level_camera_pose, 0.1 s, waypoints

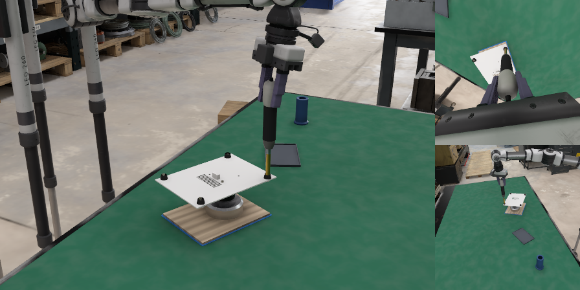R 107 384 1113, -16 98 -9, 53 1 -85, 34. Base. Camera 670, 0 40 92, 100 1 0
R527596528484598491553501415034 B500500500

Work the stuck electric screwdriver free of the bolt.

R526595529483598492553503415000 B500501500
